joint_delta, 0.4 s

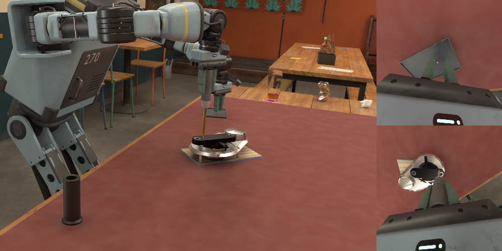R joints 122 26 -91 83 96 -93 87, 559 -131 247, 0 0 -100, -51 -86 0, 31. L joints 76 69 -67 93 76 -77 -3, 465 464 34, 0 0 -100, -43 -90 0, 22. Torso joints 425. Base. Camera 907 -1447 532, -28 92 -29, 95 31 6

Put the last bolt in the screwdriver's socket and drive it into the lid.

R496500499502495503501490 B500500500
